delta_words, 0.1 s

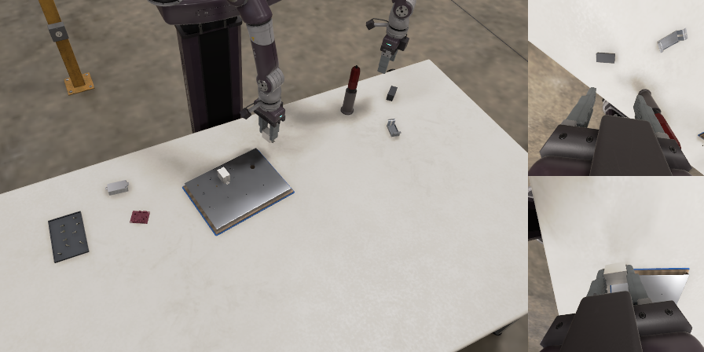R 33 1108 1031, 0 100 0, 69 0 -72, 37. L 444 1028 1290, -1 100 0, -52 0 -85, 70. Base. Camera 1193, 1 79 61, 100 -2 0

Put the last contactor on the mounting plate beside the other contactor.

R left 37 up 3 near 41 cw 4 tipleft 1 close 10 L right 31 down 41 away 8 ccw 3 tipright 1 open 2
